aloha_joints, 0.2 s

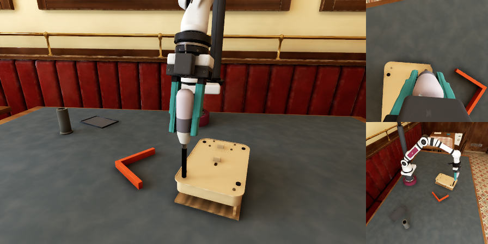R joints -2 38 76 -23 62 5, 533 -6 184, 23 -7 -97, -30 -95 0, 33. Camera 898 12 334, -93 -5 -35, -6 100 1
[-0.026, 0.668, 1.324, -0.397, 1.078, 0.095, 0.41]

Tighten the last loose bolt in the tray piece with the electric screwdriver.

[-0.024, 0.656, 1.343, -0.384, 1.061, 0.095, 0.00]
